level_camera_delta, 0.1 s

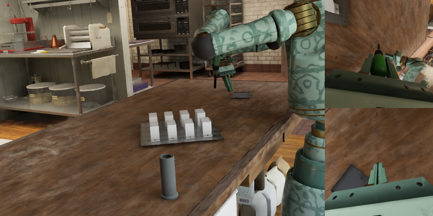R 320 406 1874, 23 92 -31, -80 0 -60, 2. L 221 221 1647, 0 85 53, -6 -53 85, 34. Base. Camera 476, -2 25 97, 100 7 0

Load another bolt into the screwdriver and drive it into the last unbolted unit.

R483495485492516495498 L510513512507500500467
